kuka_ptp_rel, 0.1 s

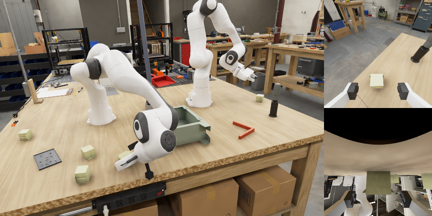R joints 14 63 3 64 -14 105 -11, 620 -253 46, -70 -39 -60, 49 -87 -1, 76. L joints -42 -12 -50 165 114 44 18, 153 733 168, 70 55 -45, 62 -79 0, 68. Camera 1413 -332 582, -89 26 -37, 30 95 -5

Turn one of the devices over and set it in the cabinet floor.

R: GRIP(76.0)
L: PTP_REL {A1 0.62, A2 8.14, A3 0.38, A4 -0.97, A5 3.06, A6 7.13, A7 -0.62}
